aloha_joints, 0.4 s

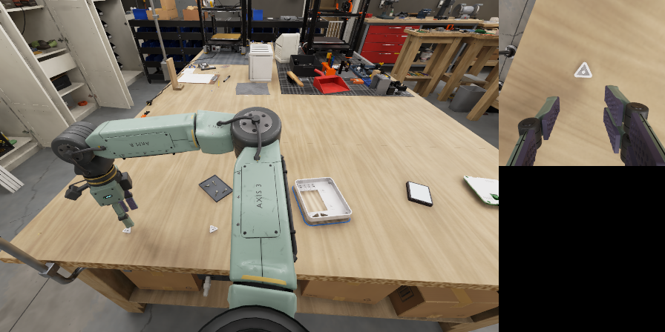R joints 5 105 -91 102 -75 86 -21, 565 366 74, -1 0 -100, 88 47 -1, 49. Torso joints 581. Base. Camera 240 4 558, 75 3 -66, 5 -100 0
[0.086, 1.841, -1.583, 1.787, -1.308, 1.505, -0.365, 0.41, 0.581, 0.000, 0.000, 0.000]

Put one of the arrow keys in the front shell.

[0.043, 1.839, -1.588, 1.761, -1.310, 1.503, -0.358, 0.41, 0.581, 0.000, 0.000, 0.000]
